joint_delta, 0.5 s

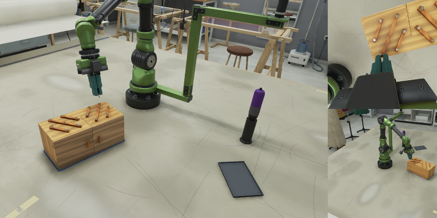R joints 7 -4 -4 128 2 64 -109, 297 1 928, 10 26 -96, 93 -35 0, 6. Camera 879 607 1348, -75 -42 -51, -52 85 6

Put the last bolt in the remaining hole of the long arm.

R501513497513517472494494
